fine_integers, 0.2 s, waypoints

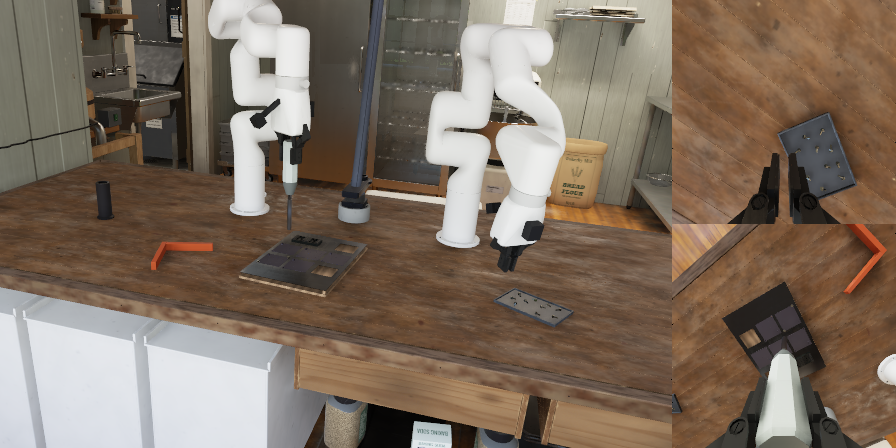R 407 -72 291, 0 1 -100, -55 -84 0, 34. L 427 455 111, -13 -10 -99, -60 80 0, 9. Camera 1652 373 604, -91 -24 -35, -27 96 5
40678,-7167,29146,-30049,8983,45,3362,42726,45498,11065,9439,-28336,812,862

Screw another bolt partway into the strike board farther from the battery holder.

40681,-7164,29279,-30046,8983,35,0,41927,51154,6560,8980,-30562,-213,931
